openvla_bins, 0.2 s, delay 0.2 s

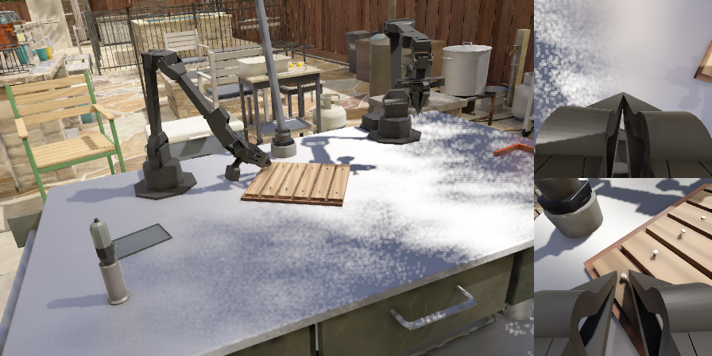R 1 -50 1422, 59 35 73, 64 34 -68, 13. L 496 -222 1336, 7 94 33, -100 4 9, 0. Camera 574, -8 -91 -41

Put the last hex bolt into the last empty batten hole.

127 128 128 128 127 129 50 128 128 128 128 128 128 0
